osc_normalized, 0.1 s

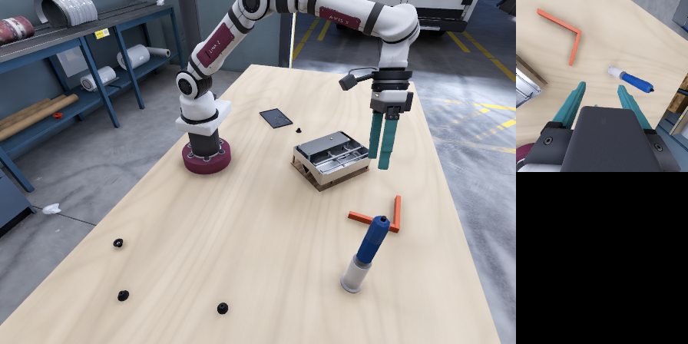R 512 -164 252, 12 -34 -93, 17 -92 36, 62. Camera 400 -648 591, -23 71 -66, 95 30 0

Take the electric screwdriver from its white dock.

[-0.016, -0.070, 0.026, 0.054, -0.046, -0.106, -0.55]
